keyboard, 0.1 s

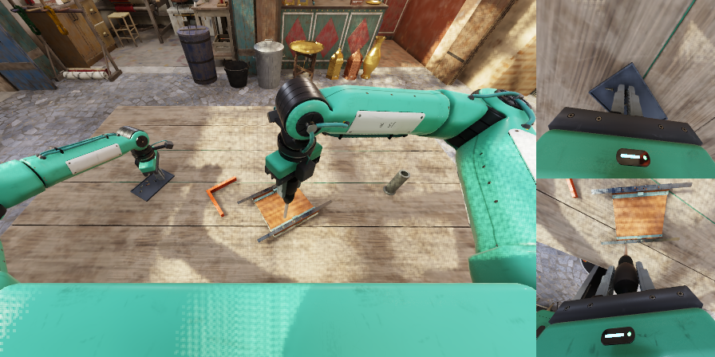R 52 370 260, 0 100 0, 81 0 59, 38. L -455 623 492, 0 100 0, 29 0 -96, 6. Base. Head 0 52. Camera 638, 0 79 61, 100 0 0

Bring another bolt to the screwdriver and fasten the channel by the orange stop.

R> x10 L> x6
